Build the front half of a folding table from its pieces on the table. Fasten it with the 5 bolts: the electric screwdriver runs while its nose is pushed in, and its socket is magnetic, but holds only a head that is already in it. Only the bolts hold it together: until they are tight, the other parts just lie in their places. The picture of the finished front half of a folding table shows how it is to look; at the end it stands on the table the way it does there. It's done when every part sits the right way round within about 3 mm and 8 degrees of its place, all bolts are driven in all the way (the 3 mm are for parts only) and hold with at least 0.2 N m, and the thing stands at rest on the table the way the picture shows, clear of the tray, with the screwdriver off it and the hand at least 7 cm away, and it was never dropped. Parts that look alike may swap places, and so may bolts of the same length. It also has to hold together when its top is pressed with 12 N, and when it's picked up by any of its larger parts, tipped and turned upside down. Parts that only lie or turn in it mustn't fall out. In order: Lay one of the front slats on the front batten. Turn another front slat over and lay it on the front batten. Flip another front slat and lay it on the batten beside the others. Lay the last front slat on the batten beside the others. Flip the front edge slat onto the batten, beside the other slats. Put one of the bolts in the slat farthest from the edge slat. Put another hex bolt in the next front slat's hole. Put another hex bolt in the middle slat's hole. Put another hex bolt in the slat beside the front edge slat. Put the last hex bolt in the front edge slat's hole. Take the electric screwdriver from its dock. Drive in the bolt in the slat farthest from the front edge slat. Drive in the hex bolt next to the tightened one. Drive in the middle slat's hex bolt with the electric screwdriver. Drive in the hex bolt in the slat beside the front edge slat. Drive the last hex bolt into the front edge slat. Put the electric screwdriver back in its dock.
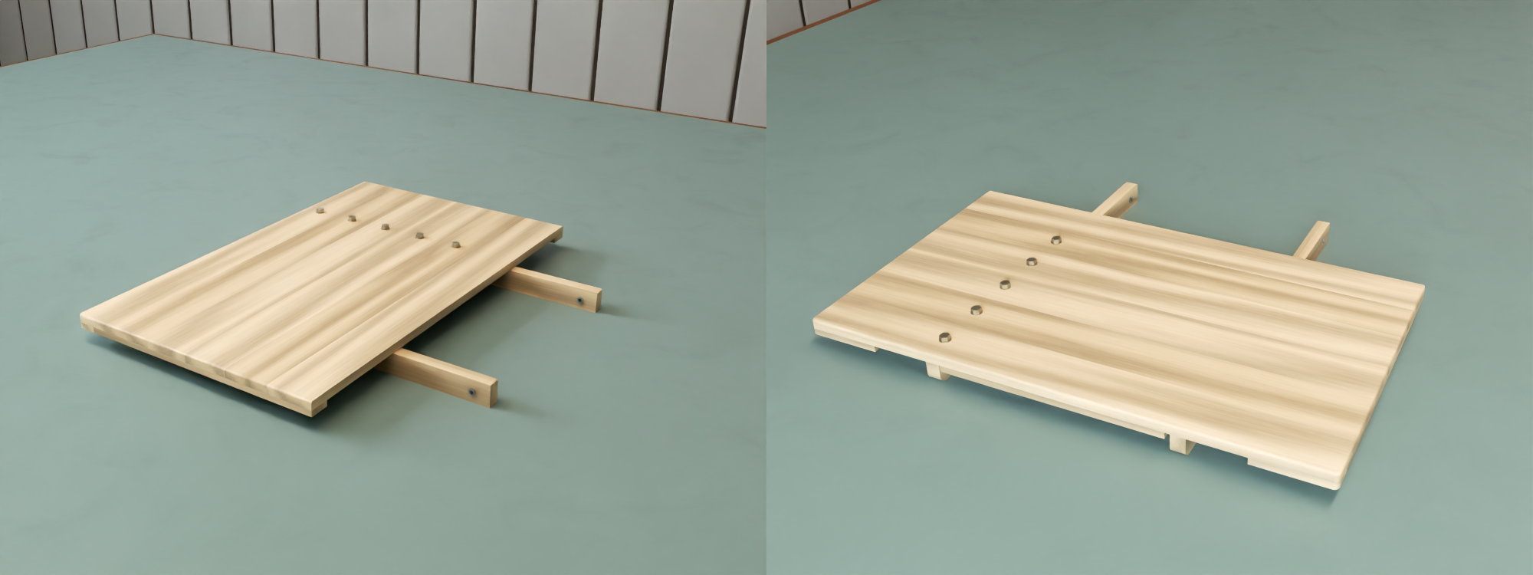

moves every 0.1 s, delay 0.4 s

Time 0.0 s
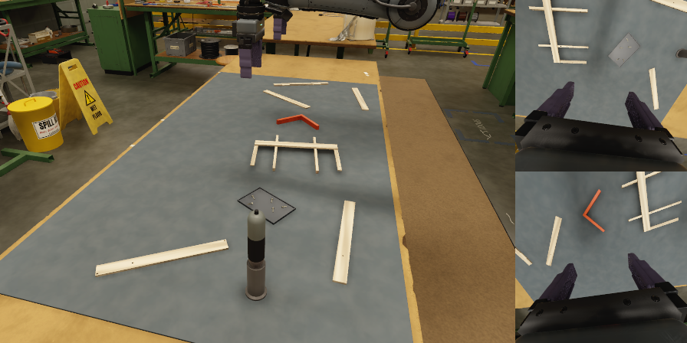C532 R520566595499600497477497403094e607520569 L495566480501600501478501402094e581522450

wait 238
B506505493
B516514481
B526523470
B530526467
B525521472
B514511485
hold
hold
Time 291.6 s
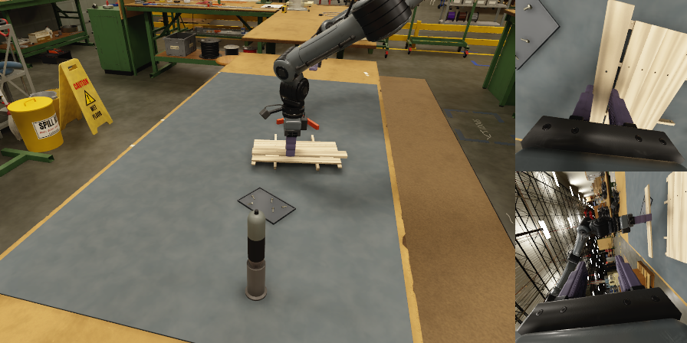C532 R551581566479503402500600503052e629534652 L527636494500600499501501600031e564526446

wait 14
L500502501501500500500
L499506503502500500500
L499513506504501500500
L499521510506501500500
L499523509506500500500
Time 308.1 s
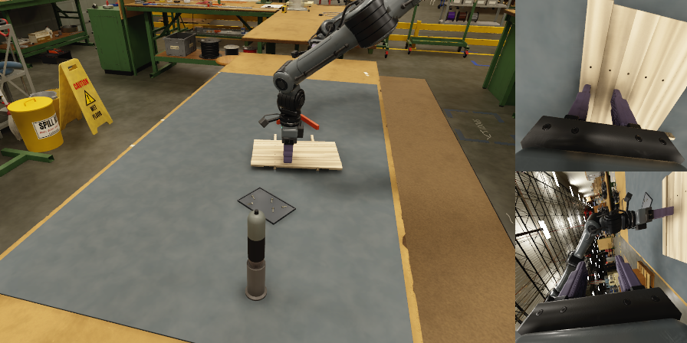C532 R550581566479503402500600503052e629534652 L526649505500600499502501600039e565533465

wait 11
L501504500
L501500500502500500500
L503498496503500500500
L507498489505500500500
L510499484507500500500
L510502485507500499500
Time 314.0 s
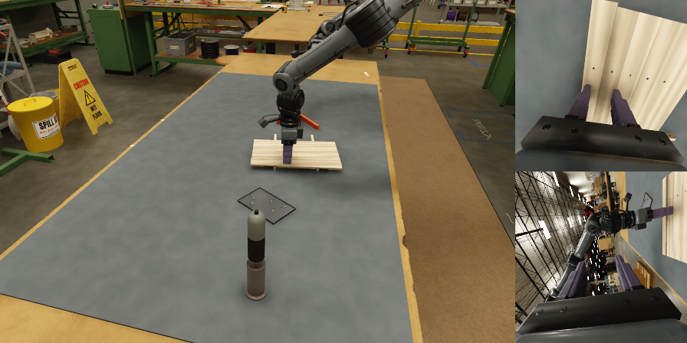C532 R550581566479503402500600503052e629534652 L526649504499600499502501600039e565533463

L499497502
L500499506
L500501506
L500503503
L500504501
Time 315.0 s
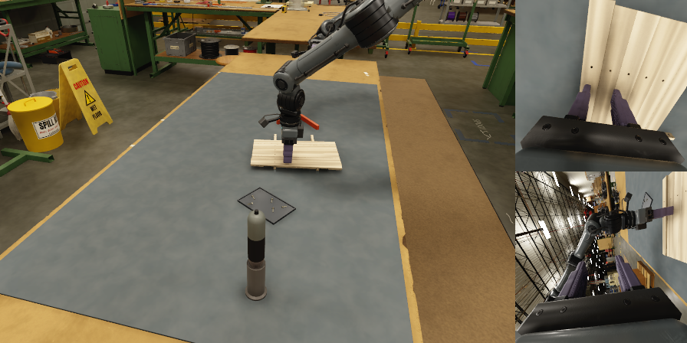C532 R550581566479503402500600503052e629534652 L526649505499600499502501600039e565533465

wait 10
L500504500
L500503500
L500502500
L501501500
L502501500
L504501500
L505502500
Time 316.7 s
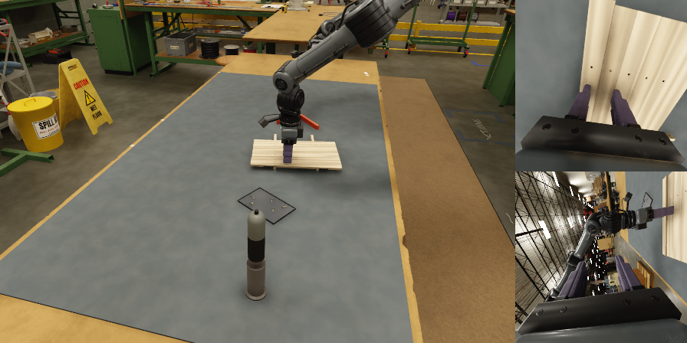C532 R550581566479503402500600503052e629534652 L526649505499600499502501600039e565533465

L504502501
L503501501
L503499501
L500499500
L496499500
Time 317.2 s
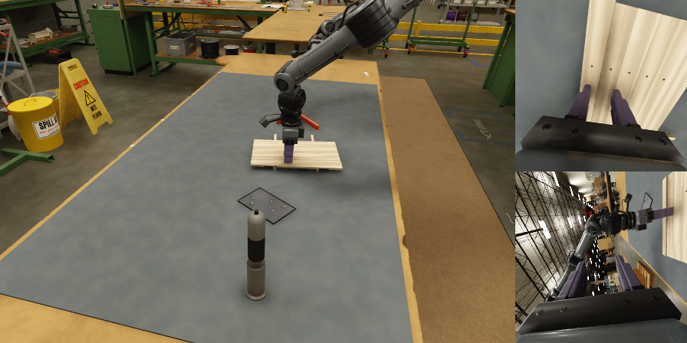C532 R550581566479503402500600503052e629534652 L527649505499600499502501600039e565533463

L495500501
L498503501
L500505500
L500506500
hold
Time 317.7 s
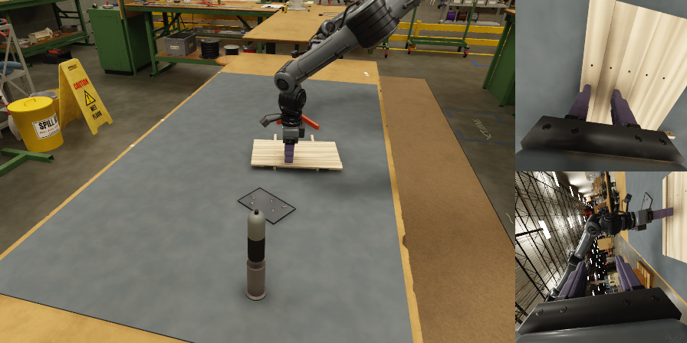C532 R550581566479503402500600503052e629534652 L526649505499600499502501600039e565533464

hold
hold
hold
hold
hold
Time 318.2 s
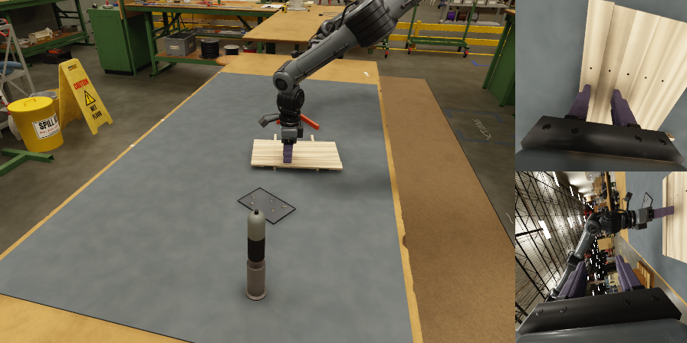C532 R551581566480503402500600503052e629534652 L526649506500600499502501600039e565533465

hold
hold
L501506500
hold
hold
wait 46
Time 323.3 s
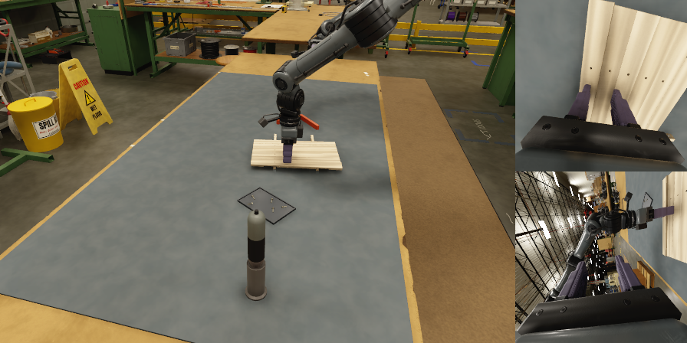C532 R550581566479503402500600503052e629534652 L526649506499600498502502600039e565533465

hold
hold
hold
hold
hold
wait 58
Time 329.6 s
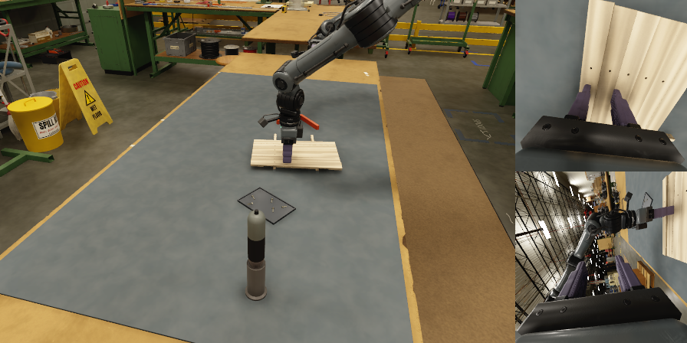C532 R550581566479503402500600503052e629534652 L526649505499600498502502600039e565533465

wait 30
L501505500
L501503500
L500502499
hold
L500502498
L501502497
L501502496
L501502496
L500501497
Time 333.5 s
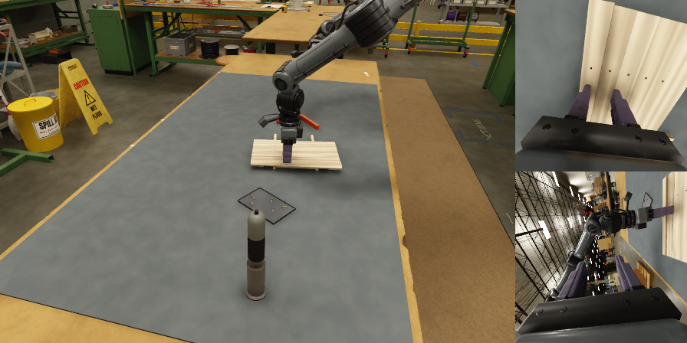C532 R550581566479503402500600503052e629534652 L526649505499600499502501600038e565533465

hold
L500499499
L501497500
L501498503
L501500506
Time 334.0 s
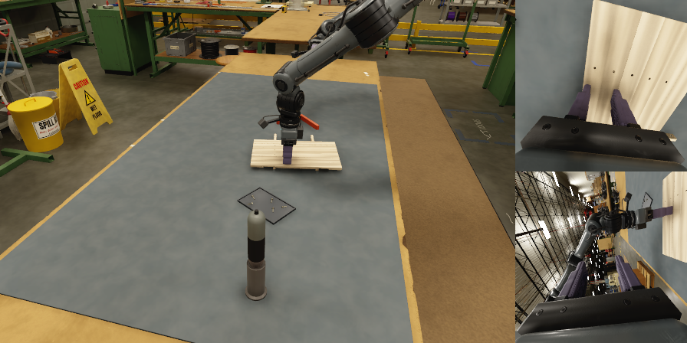C532 R551581566479503402500600503052e629534652 L526649504499600499502501600039e565533464

L500502505500501500500
L500503501
L500504499
L500504499
hold
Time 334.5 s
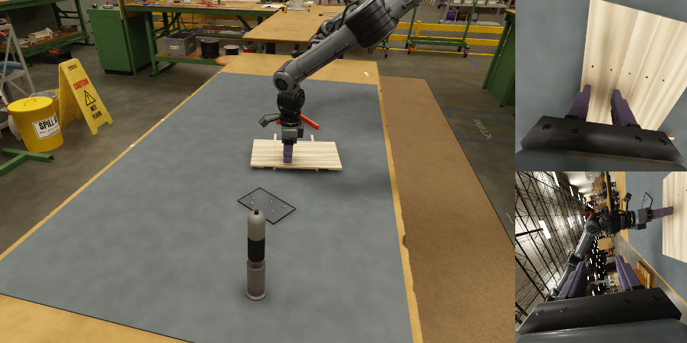C532 R551581566479503402500600503052e629534652 L526649505499600499503501600039e565533464

L500502500
hold
hold
hold
hold
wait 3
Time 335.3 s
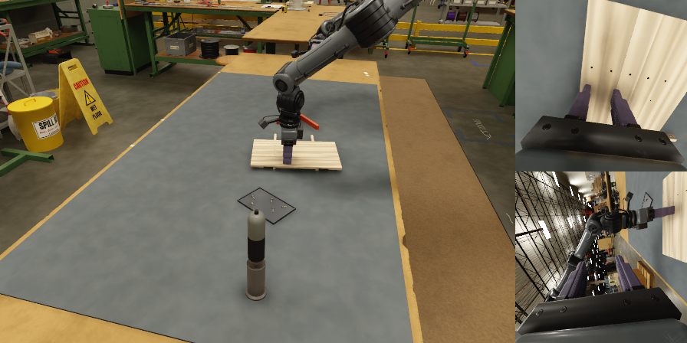C532 R550581566479503402500600503052e629534652 L526650505499600499503501600039e565533465

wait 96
L500501500
R500496500 L500498500e500496502
R500488500e500488500 L500490500e500488502
R500481501e500481500 L500481500e500480501
R500476500e500475500 L499475500e500475500
R500473500e499472500 L500473500e500473501
R500473500e499472498 L500473500e501472502
R500475500e500473497 L500475500e503474503
R500480500e500477496 L500480499e504478504
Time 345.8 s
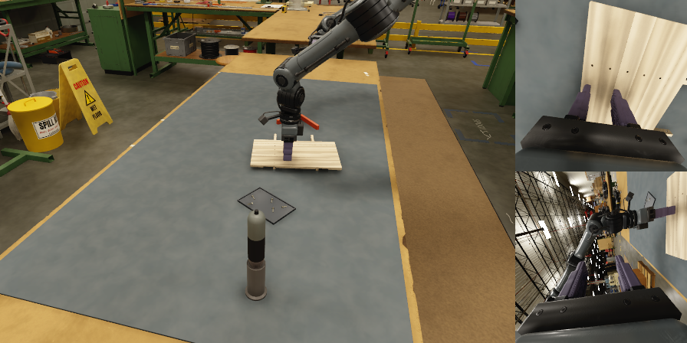C532 R551575566479503402500600503052e629526652 L526644505499600499503501600039e565525465

R500488500e500485495 L501488500e504485505
hold
hold
hold
hold
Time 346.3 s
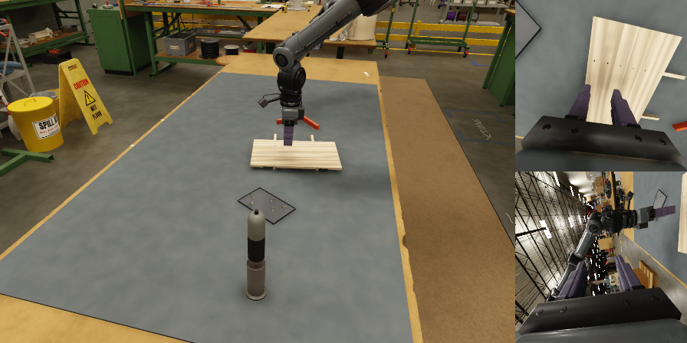C532 R550562566480503402500600503052e629514652 L526631505499600499503501600039e565513466

hold
L500499499
L501499499500498500540
L505500498499493500540
L511502497498487499540
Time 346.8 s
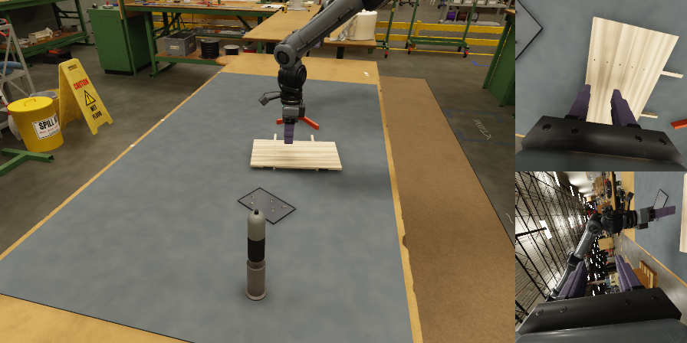C532 R550561566479503402500600503052e629514652 L526630505499600499503501600039e565513466

L520502494497477499540
L526502492496468500540
L530503490495463500540
L531503490494462500530
L530503490494462501500
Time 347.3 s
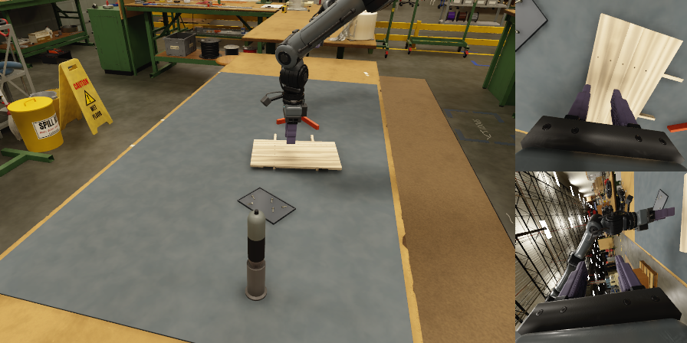C532 R550561566480503402500600503052e629514652 L529631504500600497487503599043e567515462

L530504490494461502500
L531504489493461503500
L531503490493462504500
L531502491493462505500
L530501491493462505500
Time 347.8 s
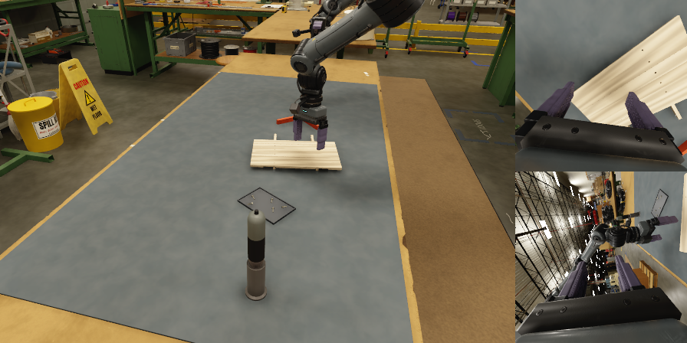C532 R550561566480503402500600503052e629514652 L546632499504599488425511565094e577522454

L530502492493464505500
L528502493493467505500
L521501495495476504500
L512501497497485503500
L505501498498493501500
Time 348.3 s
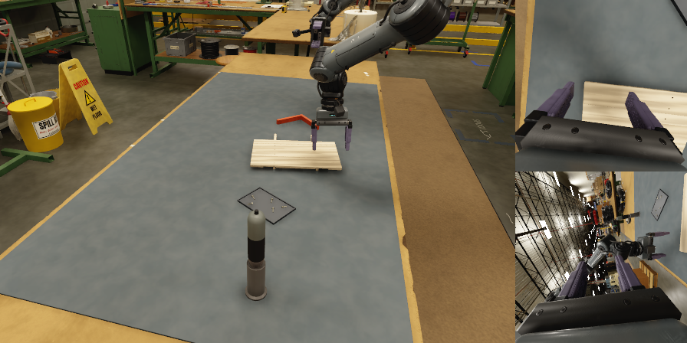C532 R551561566480503402500600503052e629514652 L563633495507598480400507496094e590530449

L501500500499498500500
hold
hold
hold
hold
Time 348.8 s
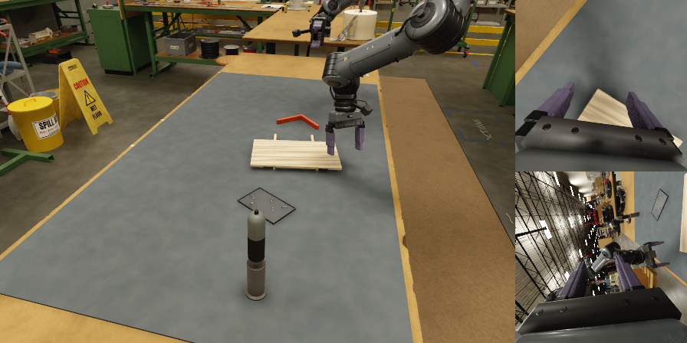C532 R551561566480503402500600503052e629514652 L571634493509596475407500463094e595533448

B504505499
B511514498
B519523497
B525530496
B530537494
B534543493
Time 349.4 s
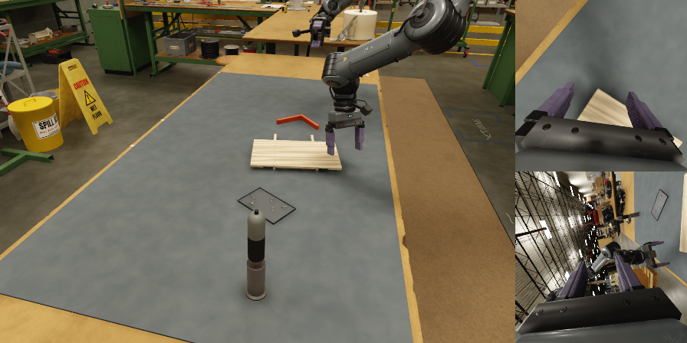C532 R550561566479503402501600503052e628514651 L571634493510596475407500463094e594533448

L499500499 B538547493
B540548493
B541549492
B540548492
B538546493
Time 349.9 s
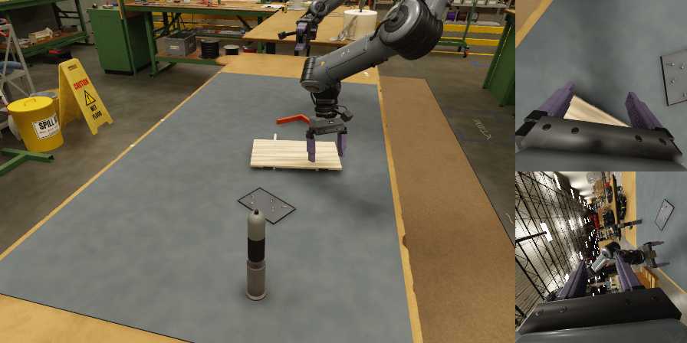C532 R530561551477503403501600503052e608514633 L549634478509596475406500465094e569533431

B534542494
B530537495
B524530495
R501500501 B518522496
B511513498
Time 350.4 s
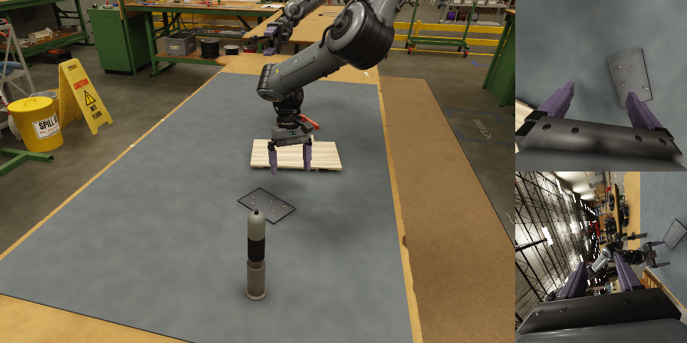C532 R503561533474503403500600503052e584514613 L520634459508596475405500468094e539533412

B504505500
hold
hold
hold
hold
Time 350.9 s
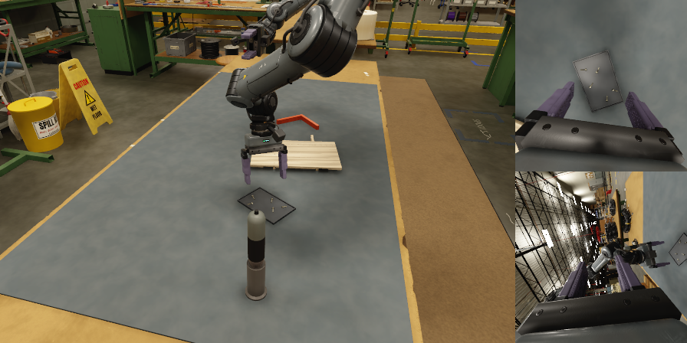C532 R490561525473503404500600503052e574514605 L505634451508596475405500469094e527533405

hold
hold
hold
hold
hold
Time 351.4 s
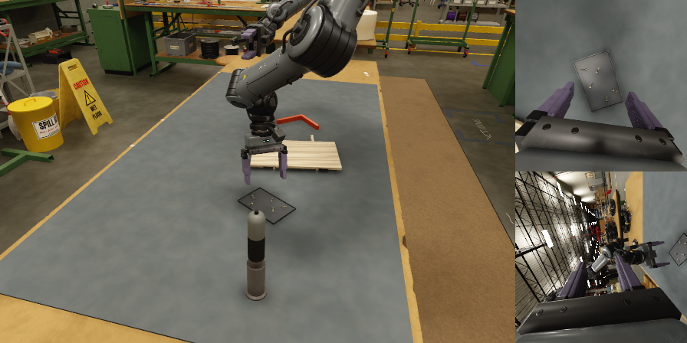C532 R490561525473503404501600503052e574514605 L506634451508596475405500469094e528533405

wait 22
L500500500500500500460
L502504499499503500460
L504508498498506500460
L508515496497510500460
L510522493495515499460
L510521492495515499460
L507514495497511500460
L504508497498506500467
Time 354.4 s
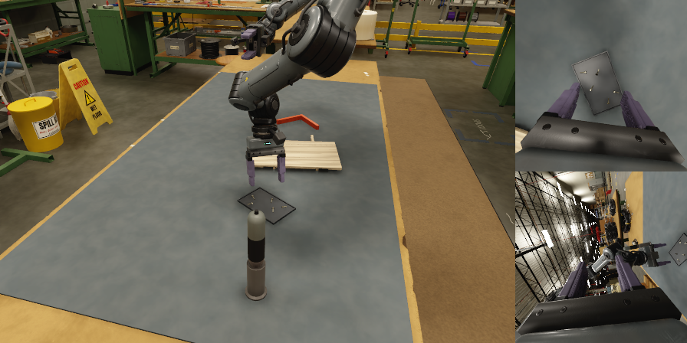C532 R490561525473503404501600503052e574514605 L508638450505596471402499478061e527533406

L501503499
hold
hold
hold
hold
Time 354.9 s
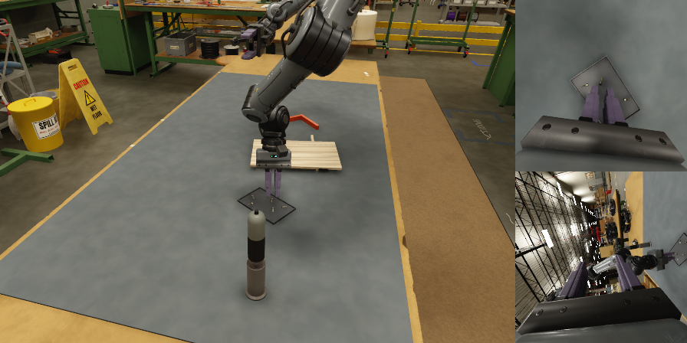C532 R490561525473503404501600503052e574514605 L512645447501594465400499495009e527534410

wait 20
L500501498
L500503495500501500500
L501505490500502500500
L500508485500502500500
L500511484501502500500
L500511486501502500500
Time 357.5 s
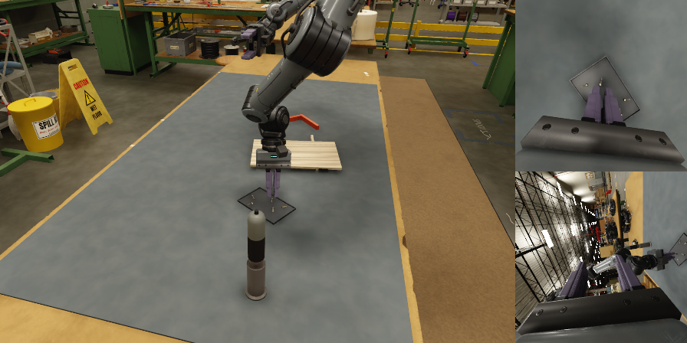C532 R490561525473503404501600503052e574514605 L512646446501594465400499496009e527533409

L500509490500502500500
L500506496
L500505500
L500504500
L500504500
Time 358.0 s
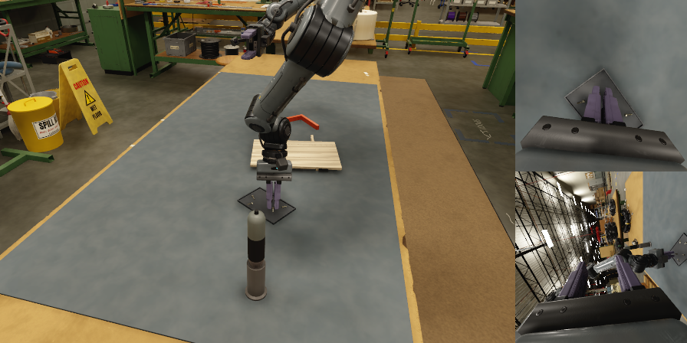C532 R490561525473503404501600503052e574514605 L512651439500594465400499500009e527533406

L501504500
L501503500
hold
hold
hold
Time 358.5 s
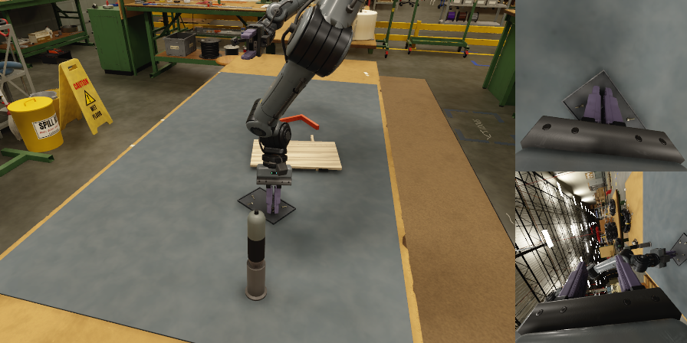C532 R490561525473503404501600503052e574514605 L512653439499594465400499500009e527533408

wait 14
L501500500
L501499500500500500491
L501498500
L500499499
hold
hold
hold
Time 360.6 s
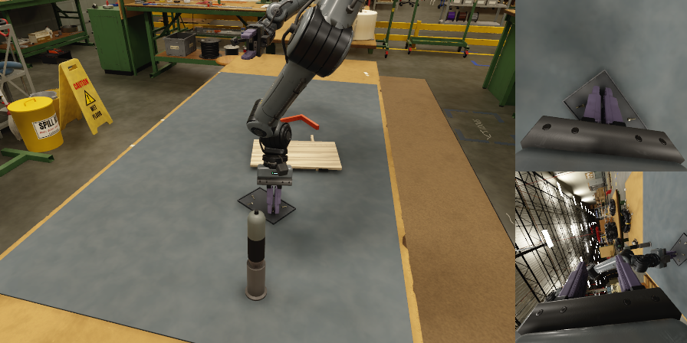C532 R490561525473503404501600503052e574514605 L512653439499594465400499500009e527533408

hold
L500498500
L500496500
L500491500
L500485500
L500488500
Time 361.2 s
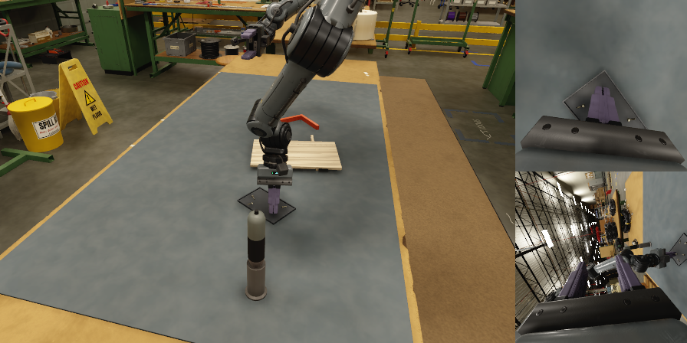C532 R490561525473503404501600503052e574514605 L512653439499594465400499500002e527533407

L500496499
hold
hold
hold
hold
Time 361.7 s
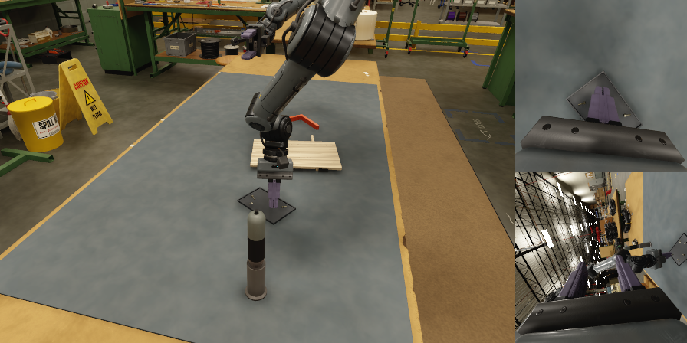C532 R490561525473503404501600503052e574514605 L512647438499594465400499500002e527532404

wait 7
R500500500500500500462 L500499500
R501505499501500496500 L499496504
R503512498503501491500 L498491509
R505522496505503483500 L497486518503501499500
R508533493507504474500 L497483526508502498500
R509539491508506469500 L495486534513503497500
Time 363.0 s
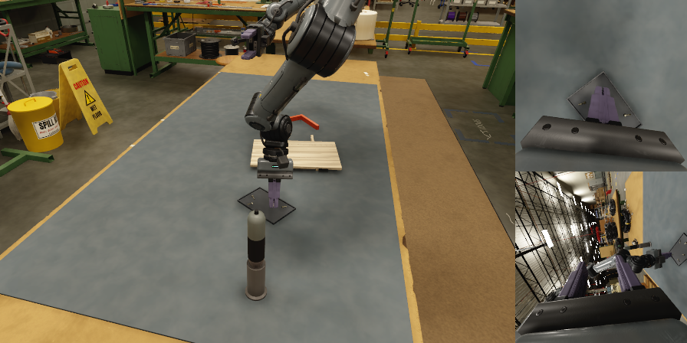C532 R490562525473503404501600503052e574514605 L512647439499594465400499500002e527532404

R509542493509509467500 L492492540518505497500
R510544495509512467500 L491496544522505497500
R510543495509514469500 L493497544524506497500
R510542495509516470500 L492496543525506498500e495494493
R509540496509518470500 L491496542525506498500
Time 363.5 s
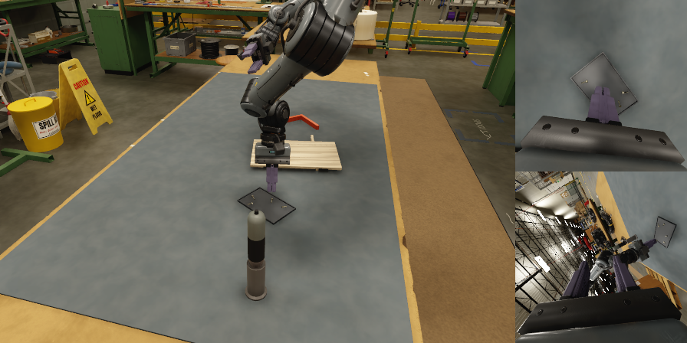C532 R494578521472527408545588512029e576517603 L510640453501598480400502504002e525530402

R509541495509520472500 L491495543525506499500
R510543495509522474500 L493494544525506500500
R509541494508521478500 L493494543525506500500
R505536493506518483500 L491494543525505501500
R500530490504511490500 L490493542525505501500
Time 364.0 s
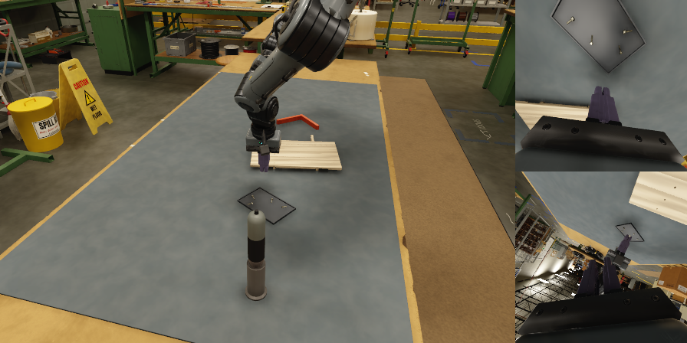C532 R499601518472558424589545502014e579524597 L505638476506597525401502517002e523528401

R497524486503505495500 L493492539523504501500
R494517487 L494493530518503502500
R495511492 L496496519512502502500
R498505497 L498498510507501500500
hold
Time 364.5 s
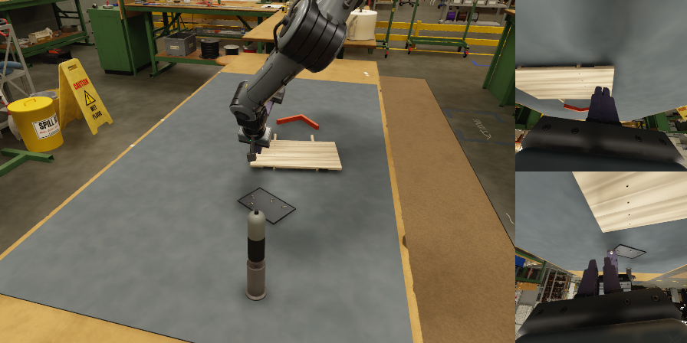C532 R502621513473575440596516476014e578531584 L500634499510575565404491526002e523531410

hold
R500500499
hold
R500500500
hold
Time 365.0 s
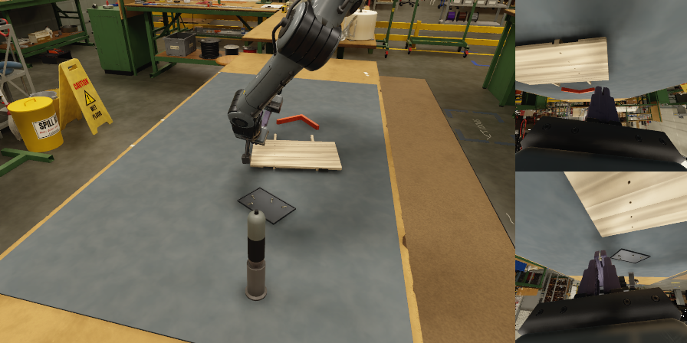C532 R500625510473576441596515475014e576533581 L498633507511564576405485526002e523532415

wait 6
R500501500
R499503499
R498504497
R497504497
R498504497
R498504497
R498504496
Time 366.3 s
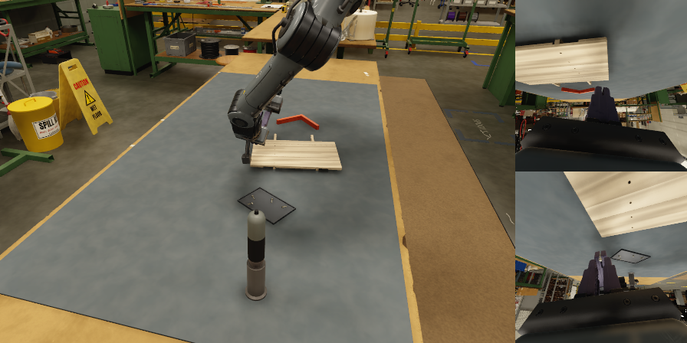C532 R500626510473576441596515476014e575533580 L499633507511564576405485526002e523532415

R498504497
R498504497
R498505497
R500500501 L500499501500500500500
L501498502
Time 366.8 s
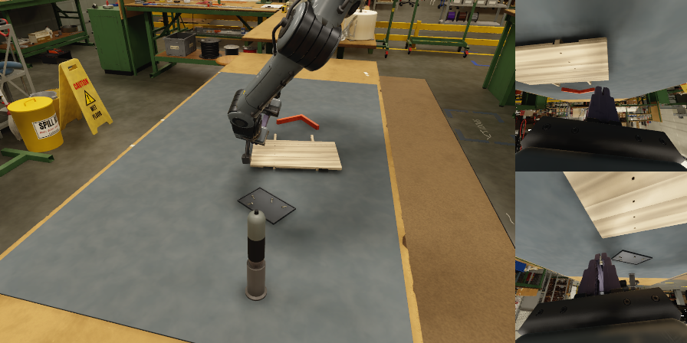C532 R499628508473576440596515476014e573534577 L498633506511564576405485526002e523532415

hold
hold
hold
hold
hold
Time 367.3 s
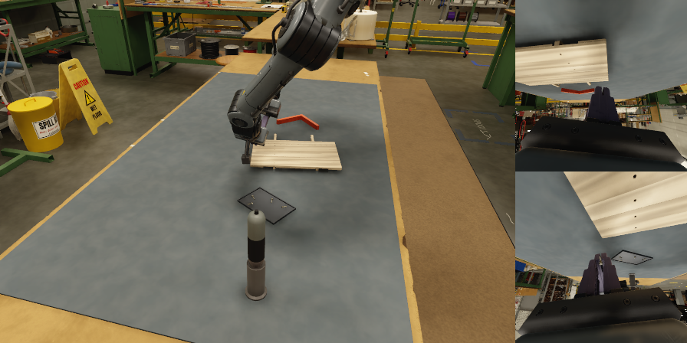C532 R499628508473576440596515476014e573534577 L498633506511564576405485526002e523532415

hold
R500500501500501500500
R501499501500501500486
hold
hold
hold
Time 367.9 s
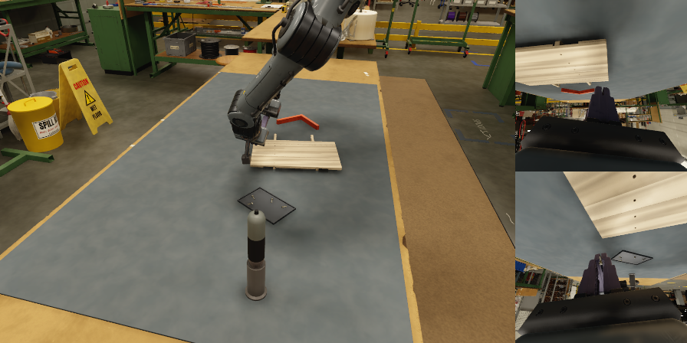C532 R498628508472576441596515475014e573534577 L498633506511564576405485526002e523532415

hold
hold
hold
hold
hold
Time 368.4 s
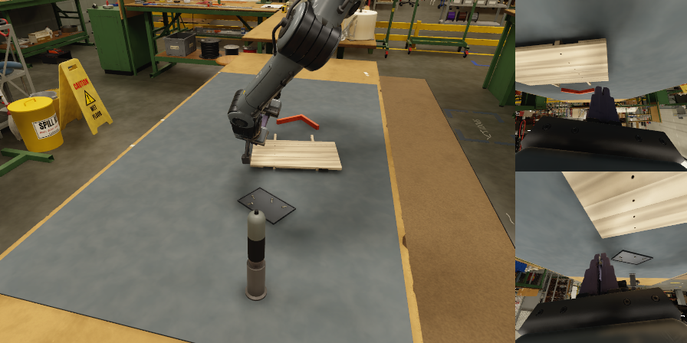C532 R499628508472576441596515475009e574534578 L498633506511564576405485526001e523532415

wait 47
R500500500500500500514
R500500500500500500503
R500499500
R500499501
R500499501
hold
hold
R500500500500500500488
hold
